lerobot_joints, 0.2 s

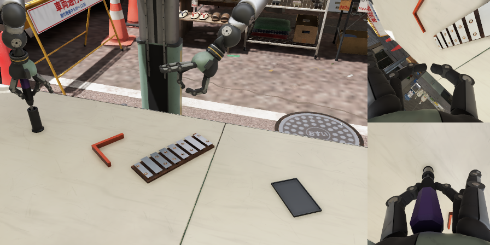R joints 90 26 -126 71 -65 10 -10, 575 -282 168, -10 -12 -99, -84 54 2, 20, tips 0 -21 144, 23 87 142, 0 17 145, -23 78 145. L joints 44 82 -70 109 -26 6 37, 532 323 257, 49 -52 -70, -11 76 -64, 6, tips 0 13 129, 23 -103 129, 0 -11 130, -23 -100 132. Torso joints 887. Base. Camera 1512 609 808, -80 -23 -56, -28 96 1
{"right_j1.pos": 90.4, "right_j2.pos": 26.4, "right_j3.pos": -126.1, "right_j4.pos": 71.5, "right_j5.pos": -64.8, "right_j6.pos": 10.5, "right_j7.pos": -10.4, "right_grip.pos": 16, "right_thumb_x.pos": 0.0, "right_thumb_y.pos": -21.1, "right_thumb_z.pos": 144.0, "right_index_x.pos": 23.0, "right_index_y.pos": 86.7, "right_index_z.pos": 141.5, "right_middle_x.pos": 0.0, "right_middle_y.pos": 16.9, "right_middle_z.pos": 144.6, "right_ring_x.pos": -23.0, "right_ring_y.pos": 77.6, "right_ring_z.pos": 145.2, "left_j1.pos": 44.1, "left_j2.pos": 81.8, "left_j3.pos": -70.4, "left_j4.pos": 109.2, "left_j5.pos": -25.7, "left_j6.pos": 5.7, "left_j7.pos": 37.2, "left_grip.pos": 5, "left_thumb_x.pos": 0.0, "left_thumb_y.pos": 12.7, "left_thumb_z.pos": 129.1, "left_index_x.pos": 23.0, "left_index_y.pos": -102.5, "left_index_z.pos": 128.9, "left_middle_x.pos": 0.0, "left_middle_y.pos": -10.9, "left_middle_z.pos": 130.5, "left_ring_x.pos": -23.0, "left_ring_y.pos": -99.7, "left_ring_z.pos": 131.7, "t1.pos": 886.9, "forward.pos": 0.0, "left.pos": 0.0, "turn_left.pos": 0.0}

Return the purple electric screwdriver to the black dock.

{"right_j1.pos": 89.1, "right_j2.pos": 26.1, "right_j3.pos": -125.8, "right_j4.pos": 70.6, "right_j5.pos": -64.4, "right_j6.pos": 9.9, "right_j7.pos": -10.8, "right_grip.pos": 4, "right_thumb_x.pos": 0.0, "right_thumb_y.pos": 1.8, "right_thumb_z.pos": 134.2, "right_index_x.pos": 23.0, "right_index_y.pos": 88.7, "right_index_z.pos": 139.9, "right_middle_x.pos": 0.0, "right_middle_y.pos": -16.7, "right_middle_z.pos": 125.7, "right_ring_x.pos": -23.0, "right_ring_y.pos": 77.6, "right_ring_z.pos": 145.3, "left_j1.pos": 44.2, "left_j2.pos": 81.9, "left_j3.pos": -70.4, "left_j4.pos": 109.3, "left_j5.pos": -25.9, "left_j6.pos": 5.7, "left_j7.pos": 37.4, "left_grip.pos": 5, "left_thumb_x.pos": 0.0, "left_thumb_y.pos": 12.4, "left_thumb_z.pos": 128.7, "left_index_x.pos": 23.0, "left_index_y.pos": -102.0, "left_index_z.pos": 129.3, "left_middle_x.pos": 0.0, "left_middle_y.pos": -11.4, "left_middle_z.pos": 130.4, "left_ring_x.pos": -23.0, "left_ring_y.pos": -103.3, "left_ring_z.pos": 128.3, "t1.pos": 884.5, "forward.pos": 0.0, "left.pos": 0.2, "turn_left.pos": 0.0}
